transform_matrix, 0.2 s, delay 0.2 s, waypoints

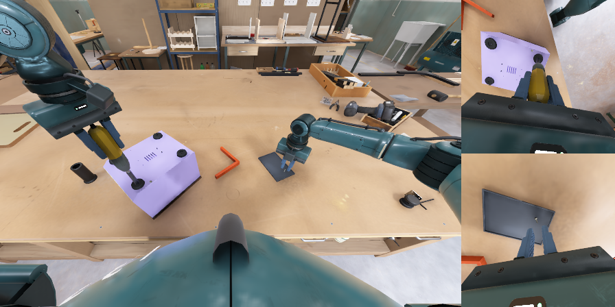R 517 -232 47, 0 0 -100, -57 -82 0, 17. L 356 269 310, 0 0 -100, -83 56 0, 29. Base. Head 0 46. Camera 109 0 547, 69 0 -72, 0 -100 0
right matrix: 0.822 -0.570 0.003 0.517 -0.570 -0.822 0.002 -0.232 0.002 -0.003 -1.000 0.047; gripper: 0.017
left matrix: -0.558 -0.830 0.000 0.356 -0.830 0.558 0.003 0.269 -0.002 0.001 -1.000 0.310; gripper: 0.029
base: 0.000 0.000 0.000
head: 0.001 0.803

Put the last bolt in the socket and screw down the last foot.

right matrix: 0.822 -0.570 0.004 0.518 -0.570 -0.822 0.003 -0.232 0.002 -0.005 -1.000 0.043; gripper: 0.014
left matrix: -0.558 -0.830 0.000 0.356 -0.830 0.558 0.002 0.270 -0.002 0.001 -1.000 0.307; gripper: 0.000
head: 0.002 0.801
